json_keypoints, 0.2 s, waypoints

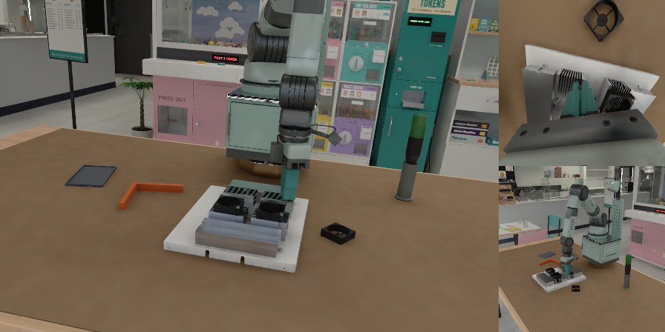R 376 95 81, 0 0 -100, 92 39 0, 6. Camera 1210 152 428, -93 -17 -33, -20 98 7
{"arm": {"points": [375.9, 94.2, 201.4, 364.2, 89.5, 81.3, 388.3, 99.7, 81.4]}}

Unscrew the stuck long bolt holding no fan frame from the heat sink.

{"arm": {"points": [376.8, 93.8, 201.4, 368.0, 90.2, 81.3, 386.4, 98.2, 81.4]}}
